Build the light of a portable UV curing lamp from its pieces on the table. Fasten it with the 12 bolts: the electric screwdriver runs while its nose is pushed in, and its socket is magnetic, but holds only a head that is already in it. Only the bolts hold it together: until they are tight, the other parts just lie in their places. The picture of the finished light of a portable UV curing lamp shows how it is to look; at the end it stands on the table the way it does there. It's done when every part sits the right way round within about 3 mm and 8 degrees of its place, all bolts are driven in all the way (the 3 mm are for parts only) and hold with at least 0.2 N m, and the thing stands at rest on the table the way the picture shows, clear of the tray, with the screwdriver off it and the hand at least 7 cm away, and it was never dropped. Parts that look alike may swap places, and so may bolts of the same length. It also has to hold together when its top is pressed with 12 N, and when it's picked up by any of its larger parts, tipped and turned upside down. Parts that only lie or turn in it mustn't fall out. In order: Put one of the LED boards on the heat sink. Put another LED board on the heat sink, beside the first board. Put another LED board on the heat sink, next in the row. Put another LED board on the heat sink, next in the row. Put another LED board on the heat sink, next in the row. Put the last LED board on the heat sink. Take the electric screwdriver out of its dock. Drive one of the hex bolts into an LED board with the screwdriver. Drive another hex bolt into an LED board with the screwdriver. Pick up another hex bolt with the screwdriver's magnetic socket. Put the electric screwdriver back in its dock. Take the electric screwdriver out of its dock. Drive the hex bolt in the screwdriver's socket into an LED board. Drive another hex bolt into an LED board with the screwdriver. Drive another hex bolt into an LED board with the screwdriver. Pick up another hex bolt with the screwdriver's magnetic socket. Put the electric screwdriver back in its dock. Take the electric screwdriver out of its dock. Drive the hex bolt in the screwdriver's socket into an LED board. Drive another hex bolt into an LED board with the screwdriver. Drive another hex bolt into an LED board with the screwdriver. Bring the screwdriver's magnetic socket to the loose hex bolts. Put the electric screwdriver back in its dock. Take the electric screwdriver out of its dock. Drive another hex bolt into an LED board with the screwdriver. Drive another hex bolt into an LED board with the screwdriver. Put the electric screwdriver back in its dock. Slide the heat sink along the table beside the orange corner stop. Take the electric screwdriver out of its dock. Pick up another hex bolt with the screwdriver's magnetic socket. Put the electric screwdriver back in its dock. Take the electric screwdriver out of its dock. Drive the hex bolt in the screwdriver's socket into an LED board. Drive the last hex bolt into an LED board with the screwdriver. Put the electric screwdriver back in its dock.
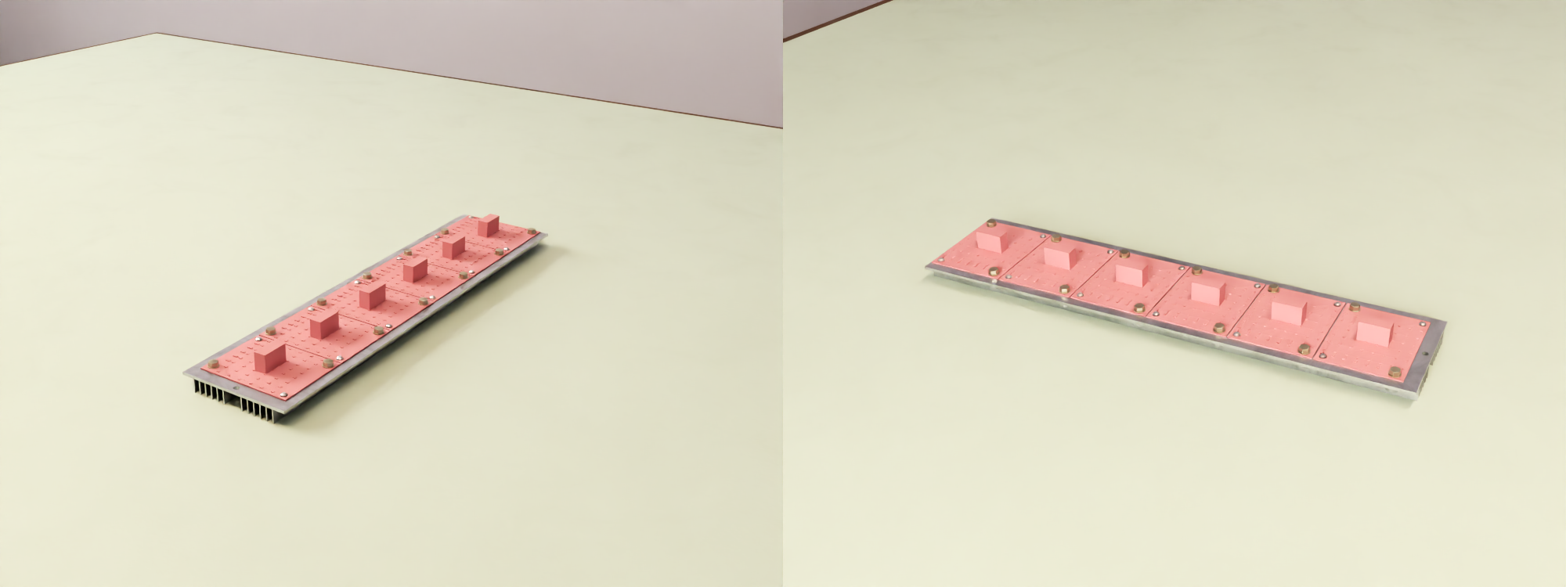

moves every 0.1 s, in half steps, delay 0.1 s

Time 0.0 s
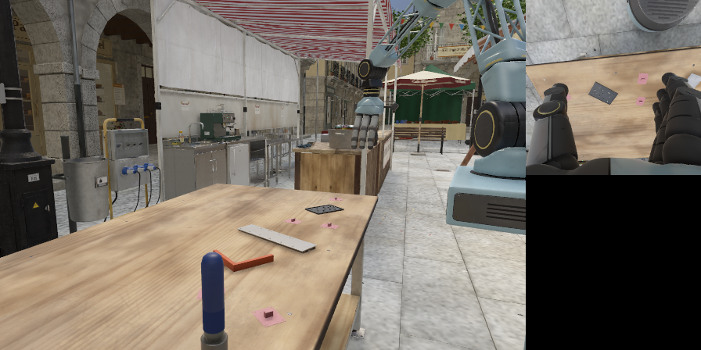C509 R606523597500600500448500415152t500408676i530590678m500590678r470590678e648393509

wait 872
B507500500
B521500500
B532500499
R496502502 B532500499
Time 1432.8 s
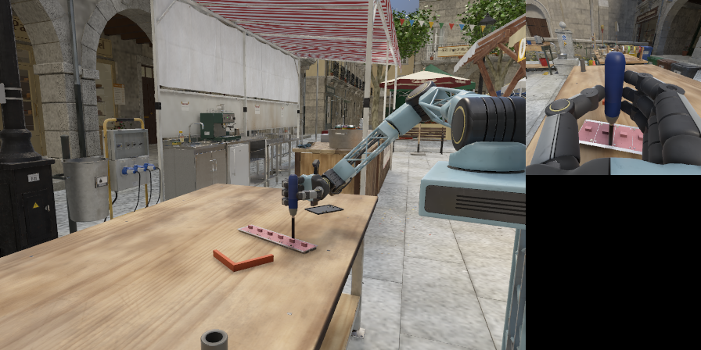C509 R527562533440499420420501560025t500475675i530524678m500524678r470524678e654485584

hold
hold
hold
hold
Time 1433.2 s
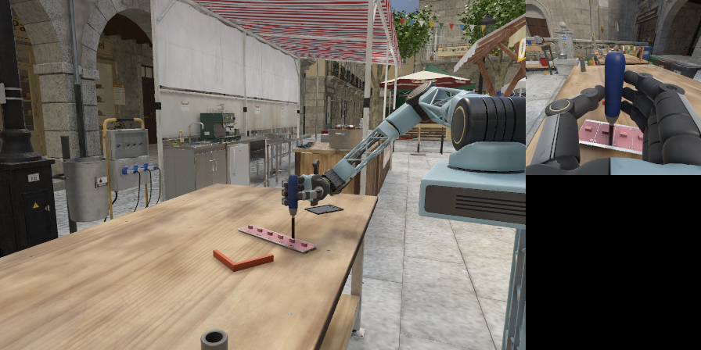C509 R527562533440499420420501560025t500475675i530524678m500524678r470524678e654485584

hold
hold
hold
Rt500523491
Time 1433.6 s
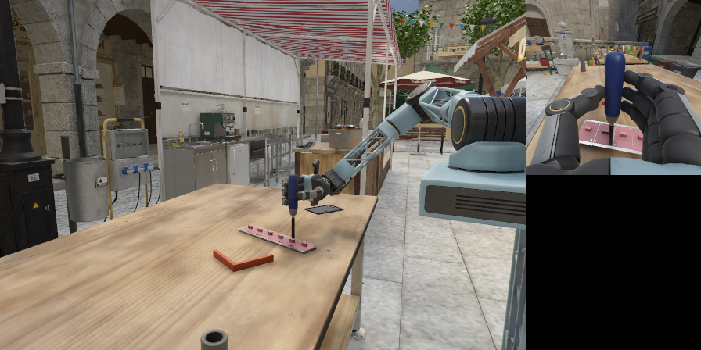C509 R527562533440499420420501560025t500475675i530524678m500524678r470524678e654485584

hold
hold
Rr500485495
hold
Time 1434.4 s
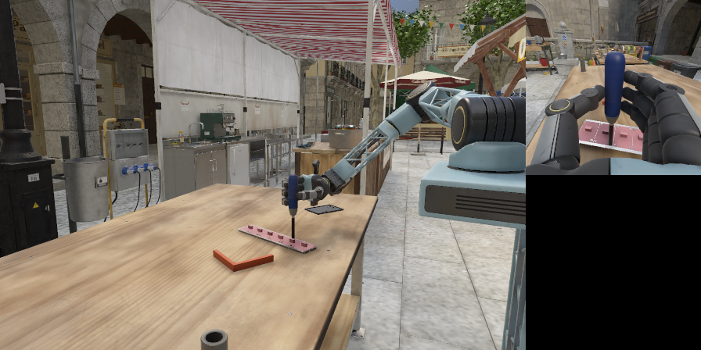C509 R527562533440499420420501560025t500475675i530524678m500524678r470524678e654485584

hold
hold
hold
hold
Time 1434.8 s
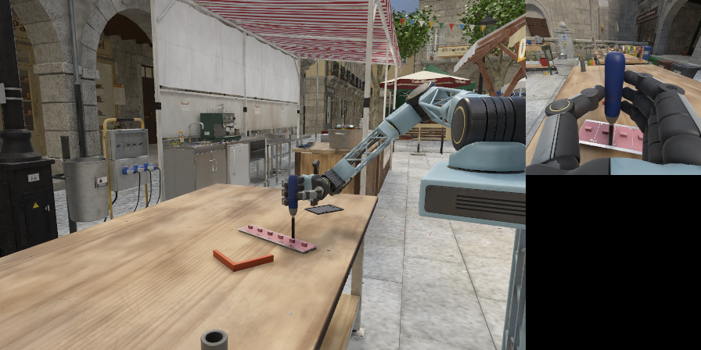C509 R527562533440499420420501560025t500475675i530524678m500524678r470524678e654485584

hold
hold
R500502500
R498500499
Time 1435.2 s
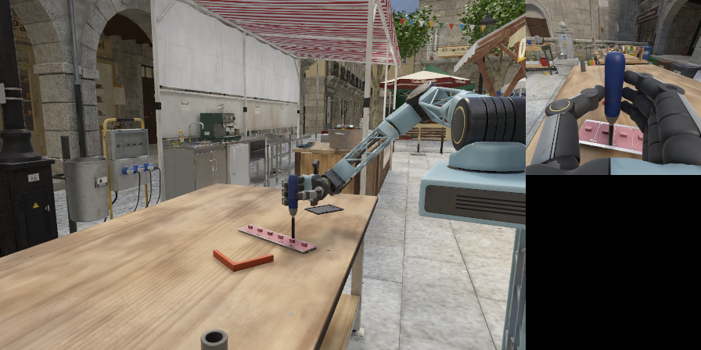C509 R527562533440499420420501560025t500475675i530524678m500524678r470524678e654485584

R496496495504500498500
R492494490509500494500
R484496477516500487500
R475500465525500480500
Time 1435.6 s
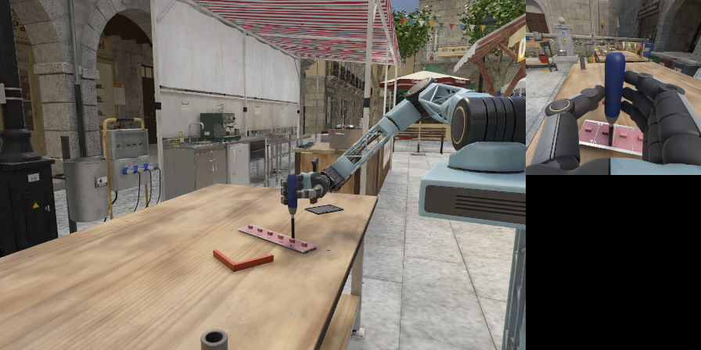C509 R525561531440505420420501560025t500475675i530524678m500524678r470523678e653481584

R471502460530500477500
R471502460531500478500
R476502467527500482500
R482502476519500486500
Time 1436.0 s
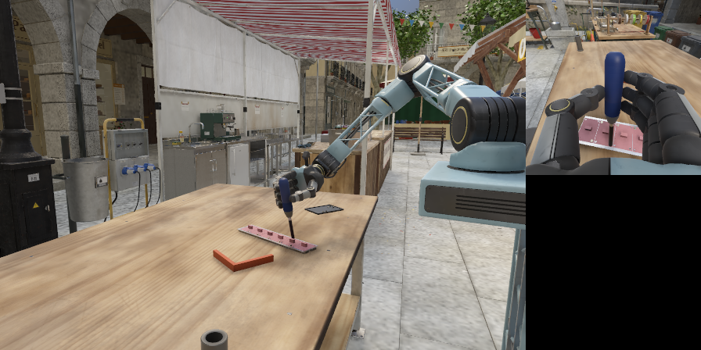C509 R520562523443531424420501560025t500475675i530523678m500524678r470524678e643462580

R490498486511500490500
R494492494
R489480498504500498500
R481470500
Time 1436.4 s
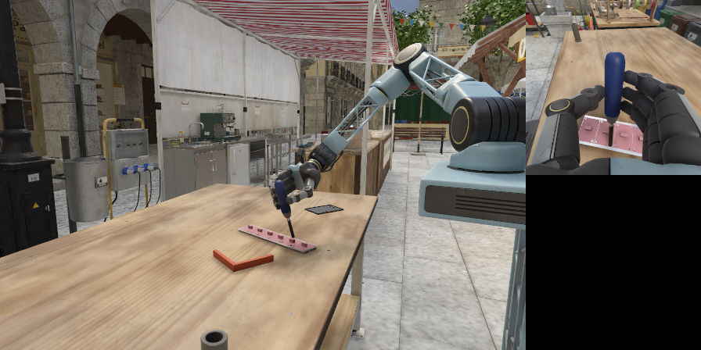C509 R517561521445539426420501561026t500475675i530523678m500524678r470523678e637453576

R479470498
R486478500
R494488501
hold
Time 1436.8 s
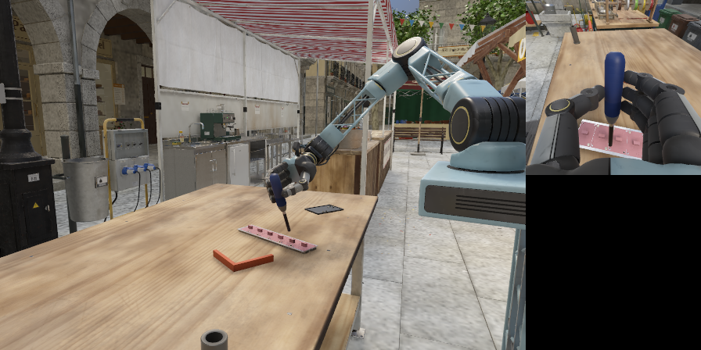C509 R514556521445540427420501560026t500475675i530523678m500524678r470524678e635448574

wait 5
R500498500
hold
hold
hold
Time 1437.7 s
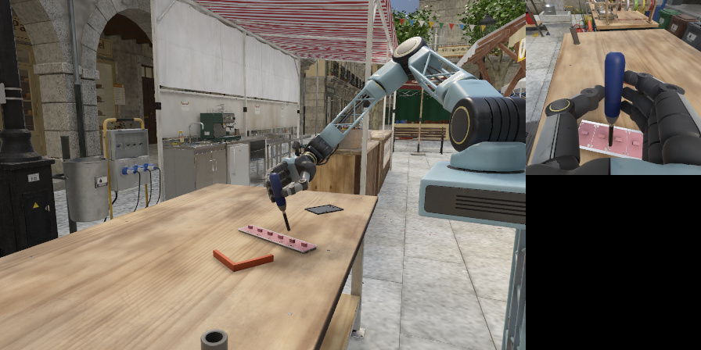C509 R514556521445540427420501560025t500475675i530523678m500523678r470523678e635448574

hold
hold
hold
hold
hold
hold
hold
hold
hold
hold
hold
hold
hold
hold
hold
hold
hold
hold
hold
hold
Rm500486495
hold
hold
hold
hold
hold
hold
hold
hold
hold
hold
hold
hold
hold
hold
hold
hold
Ri500485495
hold
hold
Rm500487496
hold
hold
hold
hold
hold
hold
hold
hold
hold
hold
hold
hold
hold
hold
hold
hold
hold
hold
hold
hold
hold
hold
hold
hold
hold
hold
hold
hold
Rt500523491
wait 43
Ri500485494
hold
hold
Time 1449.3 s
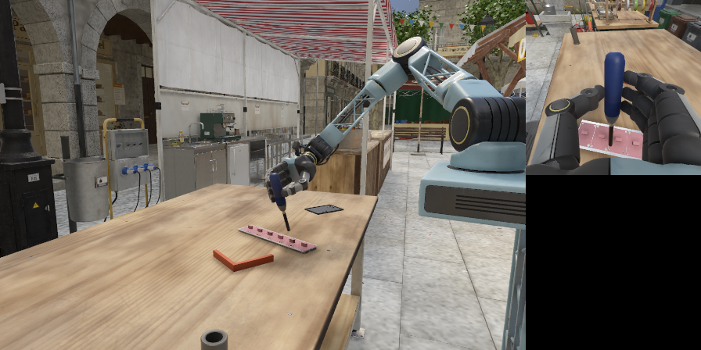C509 R514556521445540427420501560025t500475675i530523678m500523677r470523678e635448574

Ri500486495
hold
Rr500486495
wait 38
R501498503
R504496512501498498500
R512492529504496498500
R518490545508494496500
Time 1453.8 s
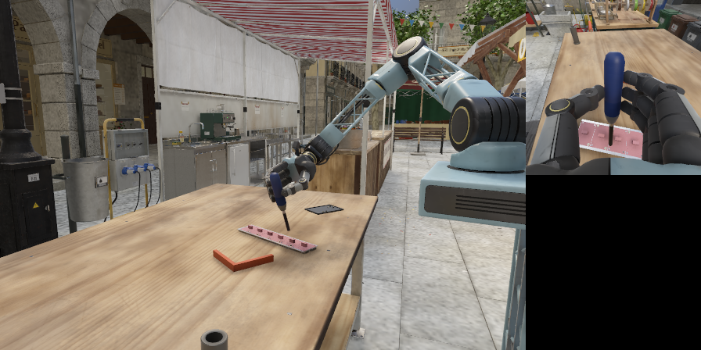C509 R514556522445540427420501560025t500474675i530523677m500523677r470523677e635447573

R521492562513490492500
R528496571517484489500
R533504574520480487500
R542512575523478487500
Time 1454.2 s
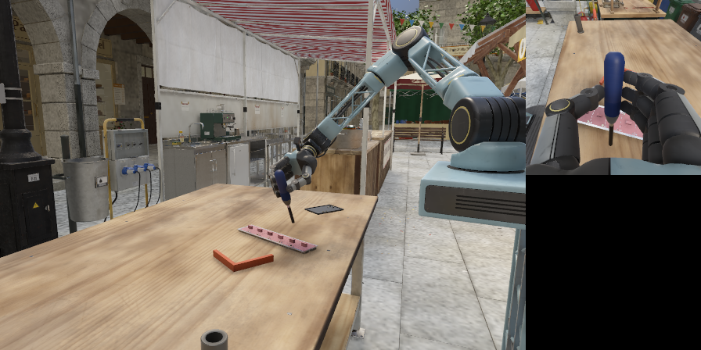C509 R519555534453549427416501554025t500474675i530523677m500523677r470523677e632439569

R547516571524476485500
R551518567526476486500
R556522563527476489500
R565524564528476490500
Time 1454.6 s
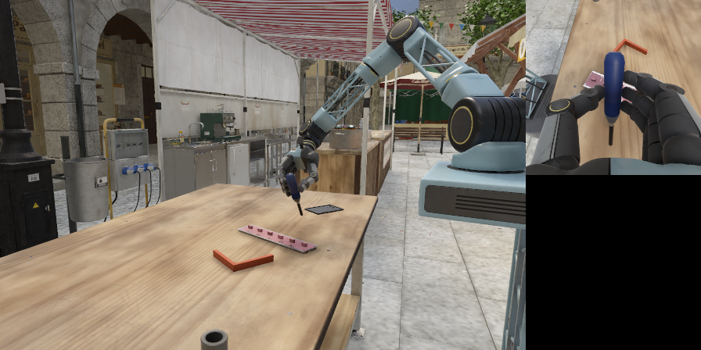C509 R529558549470565430408501540025t500474675i530523677m500523677r470523677e626433564

R574526566530476491500i500487496
R580526564530474491500
R584526565530474491500
R584528565529476493500
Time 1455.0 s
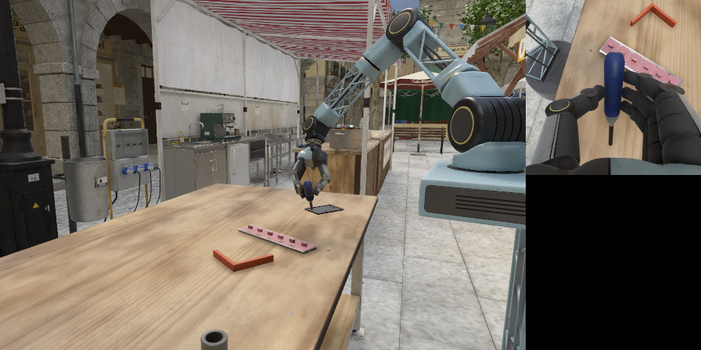C509 R545564564486580441403500523025t500474675i530523677m500523677r470523677e624428561

R580530560527480496500
R573536553521484497500
R556544542517488497500
R541546529511490498500
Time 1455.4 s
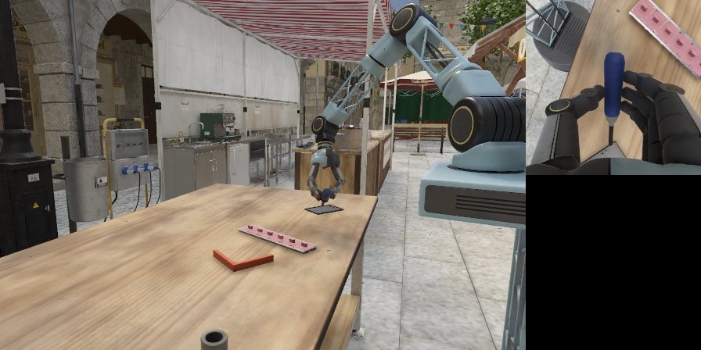C509 R562572577495589455400500509025t500474675i530523678m500523677r470523677e626425559

R526540519
R516528513506498499500
R507514507
R501502503e504506501
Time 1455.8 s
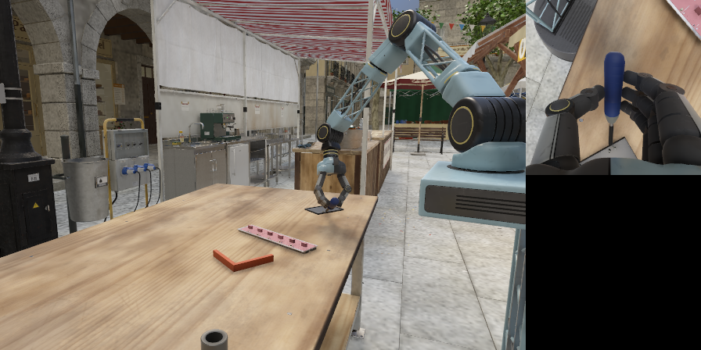C509 R568580582498591459400500505025t500474675i530523678m500523677r470523677e627429562

hold
hold
hold
hold
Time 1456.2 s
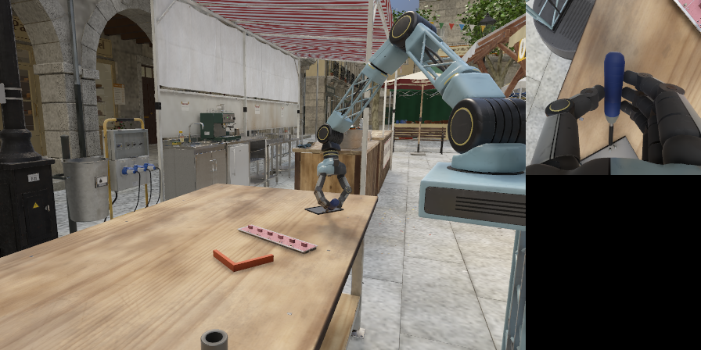C509 R568581582498592460400500505025t500474675i530523678m500523677r470523678e628430562

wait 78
Rm500487495
hold
hold
hold
hold
hold
hold
hold
hold
hold
hold
hold
hold
hold
hold
hold
hold
hold
hold
hold
hold
hold
hold
hold
hold
hold
hold
hold
R499498502
R498500503
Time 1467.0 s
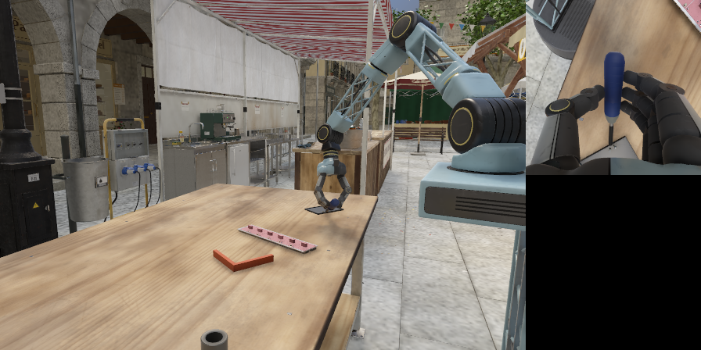C509 R568581582498592460400500505025t500474675i530523678m500523677r470523677e627430562

R496502509500504500500
R495502518503506499500
R496502521503504499500
R496502517
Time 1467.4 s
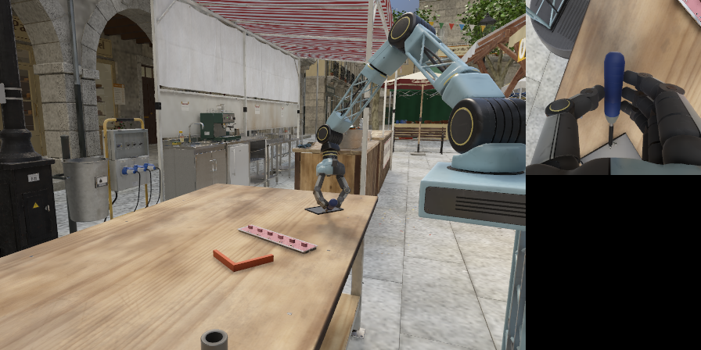C509 R568582585497592461400500507025t500474675i530523678m500523677r470523677e627431562

R498504513500502500500
R499502509
R500502507
R500502507
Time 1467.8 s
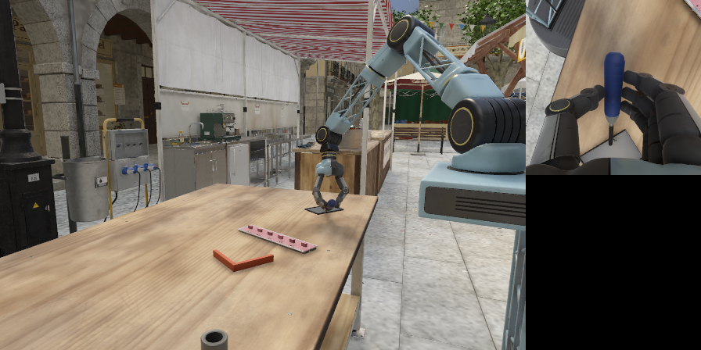C509 R567583588497592461400500508025t500474675i530523678m500523677r470523677e627433564

R502504511
R503502514
R502500516t500524490
R502500516i500487496
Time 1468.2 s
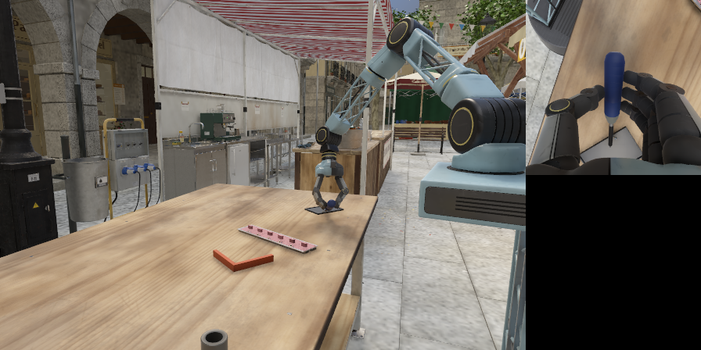C509 R567584590497592461400500508025t500474675i530523678m500523677r470523677e627434565

R502500516
R502500516
R502500516
R502498516
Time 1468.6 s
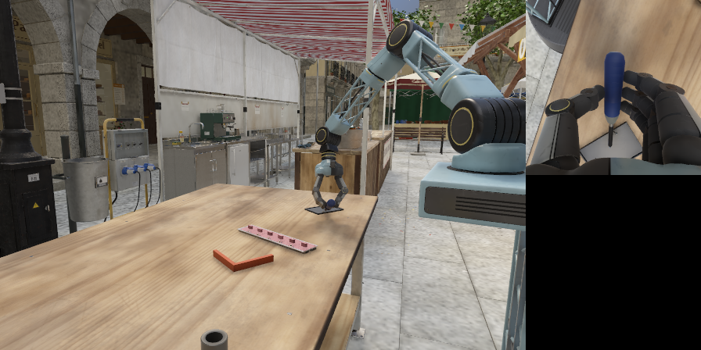C509 R568584594497592461400500508025t500474675i530523678m500523677r470523677e627436566

R502498516
R501498517
R501500517
R501498517
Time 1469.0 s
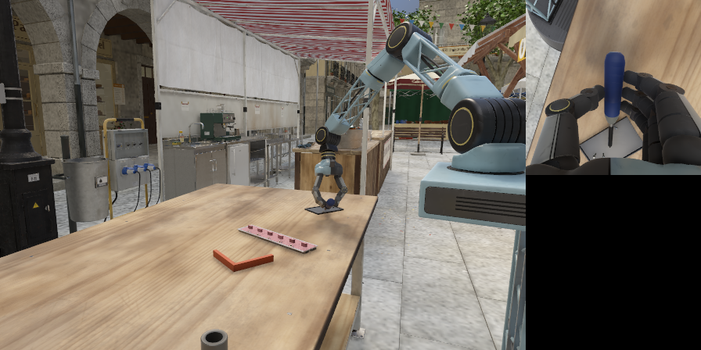C509 R568584597497592461400500508025t500474675i530523678m500523677r470523677e627437567

R502498516
R502498516
R502498516
R502498516
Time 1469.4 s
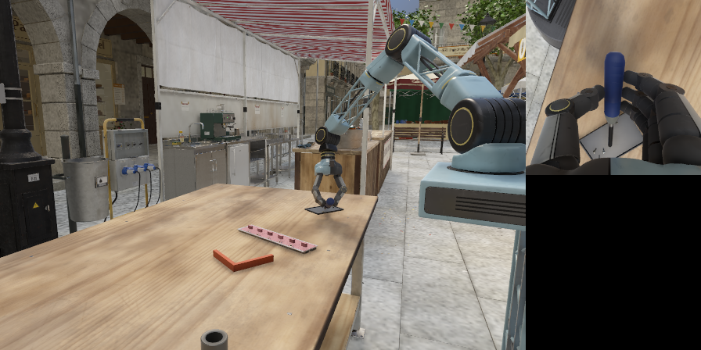C509 R568584601497592461400500508025t500474675i530523678m500523677r470523677e627439568

R503498514
R501498513
R500498514
R501498517
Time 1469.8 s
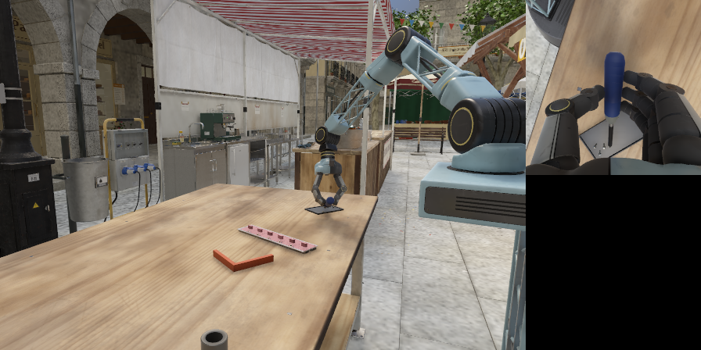C509 R569584604497592461400500508025t500474675i530523678m500523677r470523677e627440569

R501500517
R501500517
R501498517
R502498516
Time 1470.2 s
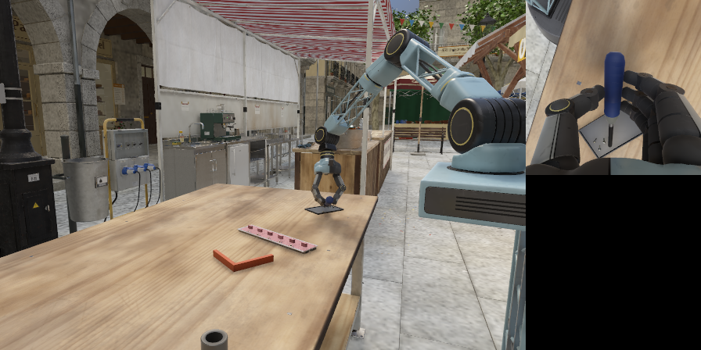C509 R569584608497592461400500508025t500474675i530523678m500523677r470523677e627442570

R502498516
R503498514
R506498509
R508500505
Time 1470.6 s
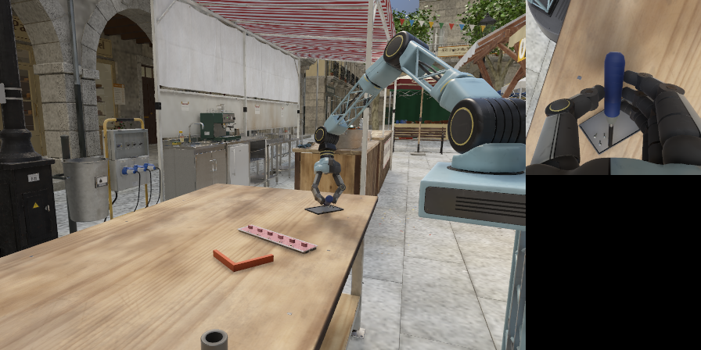C509 R569584611497592461400500508025t500474675i530523678m500523677r470523677e627444571

R507500504
R504498505500504500500
R494498506500512500500
R480498508500526500500
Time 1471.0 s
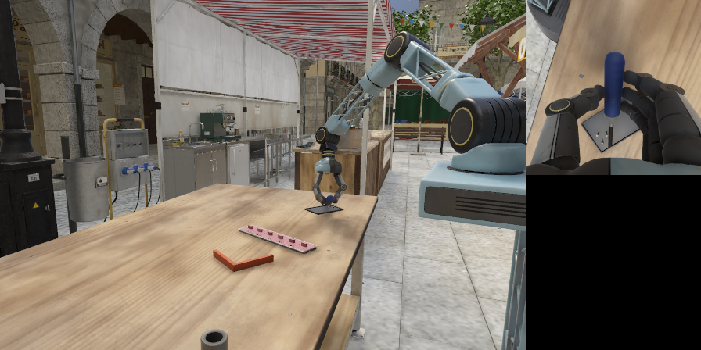C509 R570584612496592461401500511025t500474675i530523678m500523677r470523677e627444571

R466500511500534500500
R461498515499538502500
R462498518499540502500
R462498521500540500500
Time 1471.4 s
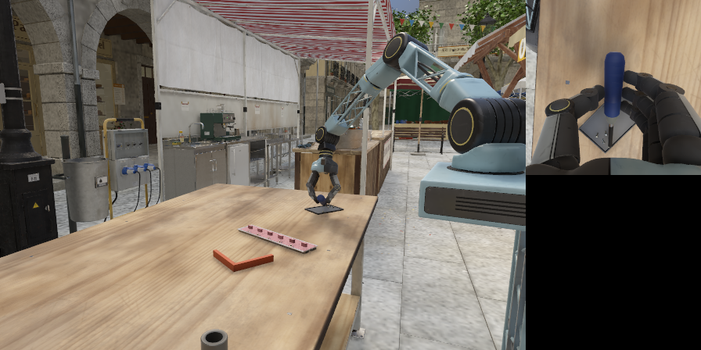C509 R563584615486592463406500535025t500474675i530523678m500523677r470523677e626444571

R463498524500538500500
R468498527500538500500
R478498526500532500500
R487498520501522503500
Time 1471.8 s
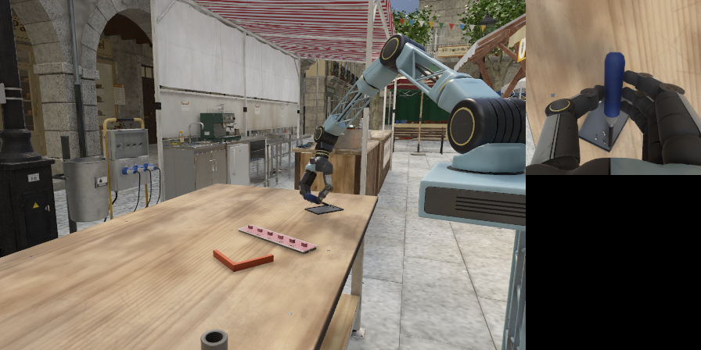C509 R556584620478592468420501560025t500474675i530523678m500523677r470523677e623445571

R493498514501512503500
R500498512
R500498507500502500500i500486495
R502500504m500487496
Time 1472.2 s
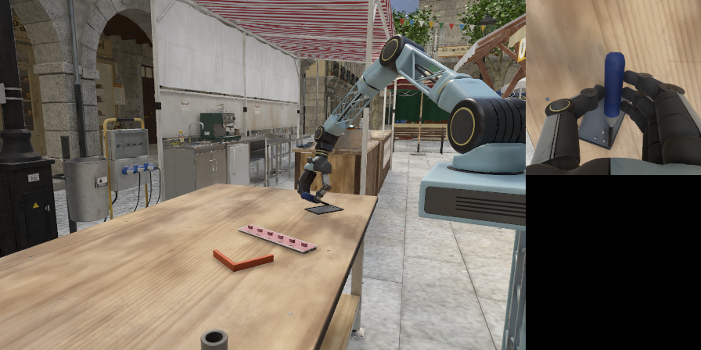C509 R554584624474592470425501566025t500474675i530523678m500523677r470523677e623446572

R503500502
R505502503
R508502505
R509502508
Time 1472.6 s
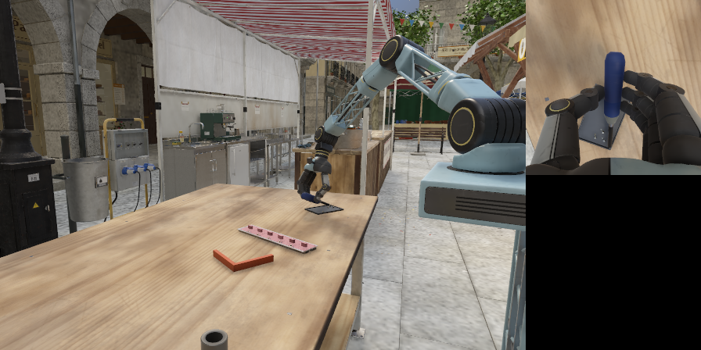C509 R554584624474592471426501567025t500474675i530523678m500523677r470523677e623446572

R507502507
R507502507r500487496
hold
hold
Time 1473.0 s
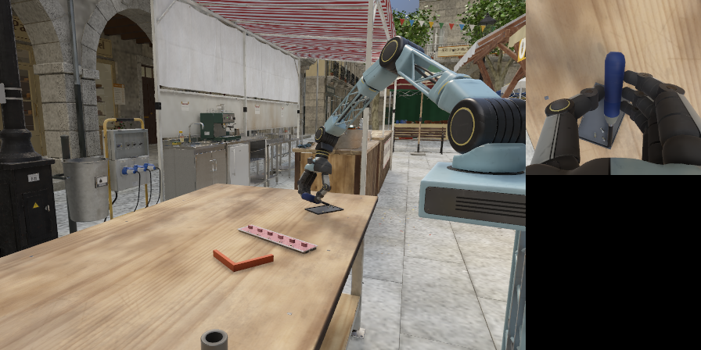C509 R555585624474592470426501567025t500474675i530523678m500523677r470523677e623447572

hold
hold
hold
hold
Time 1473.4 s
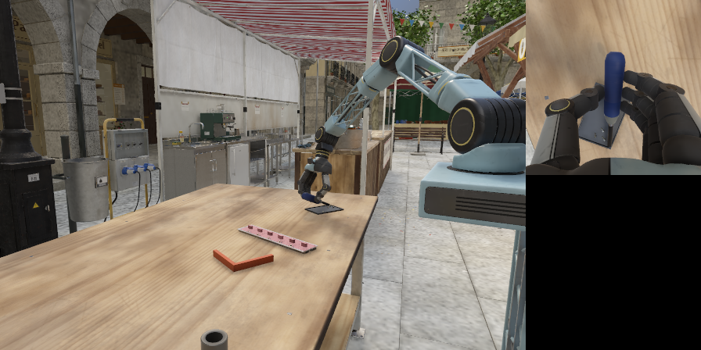C509 R555585624474592470426501567025t500474675i530523678m500523677r470523677e623447572

hold
R505502503
hold
R505500503
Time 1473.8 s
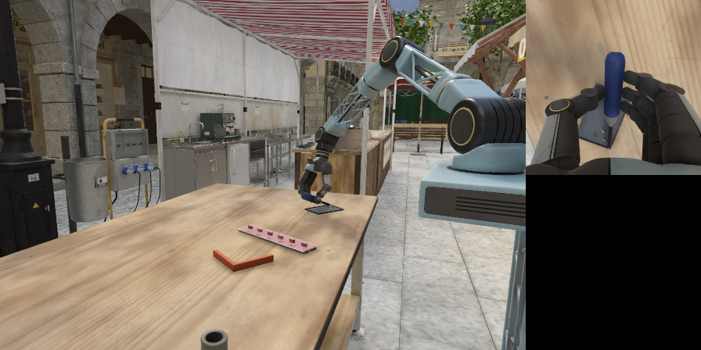C509 R555585624474592470426501567025t500474675i530523678m500523677r470523677e624447572

R503498502
R498494499
R494492494
R492488487
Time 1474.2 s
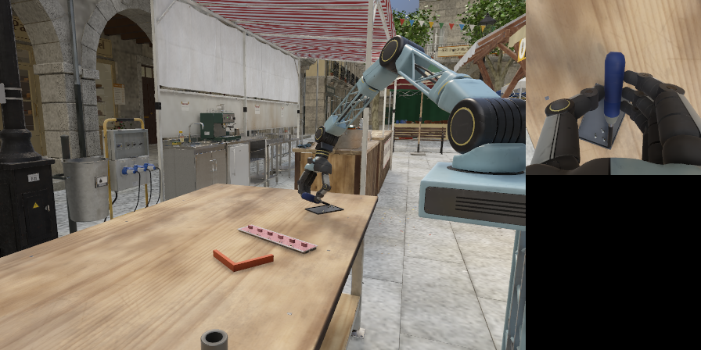C509 R555584624474592471426501567025t500474675i530523678m500523677r470523677e623447572

R484484480
R484482480
R488488485
R496494492
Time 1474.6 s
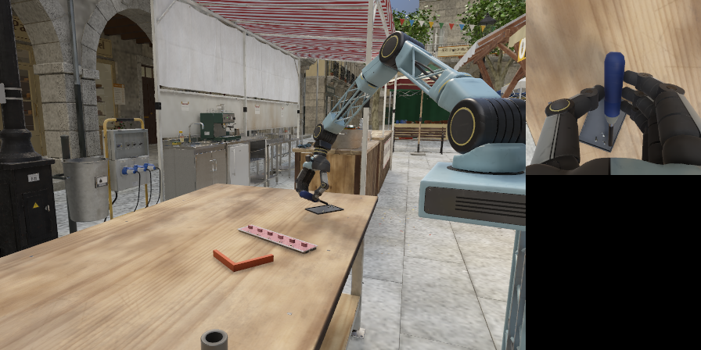C509 R552581621474592471426501567025t500474675i530523678m500523677r470523677e622444570

hold
hold
hold
hold
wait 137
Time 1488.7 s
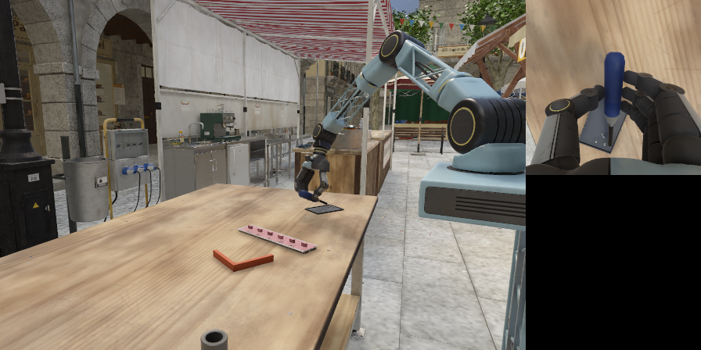C509 R552581620474592470426501567025t500474675i530523678m500523677r470523677e622443570

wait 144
R500496500
hold
R497488498
R491478492499500502500
R484464480495498504500
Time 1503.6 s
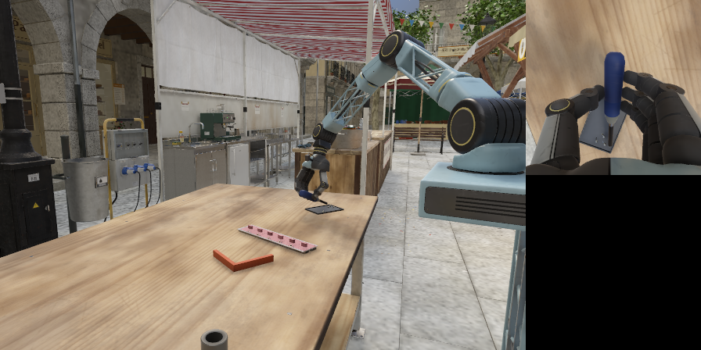C509 R551581620474592470426501567025t500474675i530523678m500523677r470523677e622442570

R479450467491496506500e517480489
R470444451488496511500
R464444438483494515500
R462450430476492518500
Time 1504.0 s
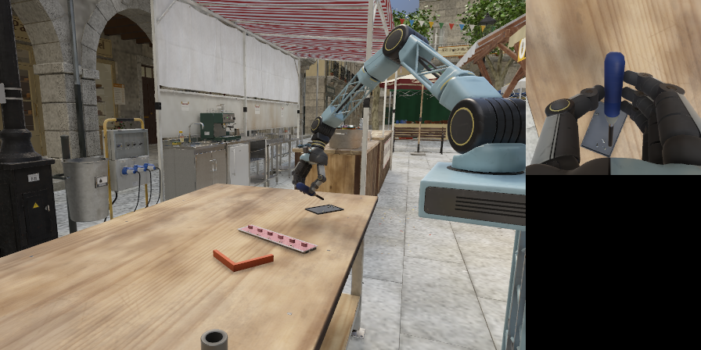C509 R546571613470589465424500565025t500474675i530523678m500523677r470523677e625438567

R462458430472490520500
R467464430471490522500
R467468433470490523500
R468472436469492522500
